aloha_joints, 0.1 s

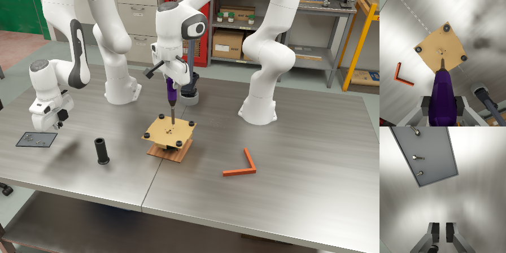R joints -39 8 23 153 -10 20 -89, 461 -455 852, -1 0 -100, -99 12 1, 9. L joints 41 -14 7 137 2 57 5, 367 20 1071, 0 0 -100, -66 -75 0, 34. Camera 1357 330 1653, -77 -19 -61, -24 97 1
[0.713, -0.245, 0.119, 2.396, 0.038, 0.992, 0.089, 0.43, -0.678, 0.145, 0.408, 2.679, -0.172, 0.341, -1.558, 0.12]

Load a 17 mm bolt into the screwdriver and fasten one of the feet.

[0.713, -0.247, 0.119, 2.394, 0.038, 0.994, 0.090, 0.00, -0.740, 0.180, 0.421, 2.651, -0.213, 0.333, -1.832, 0.12]
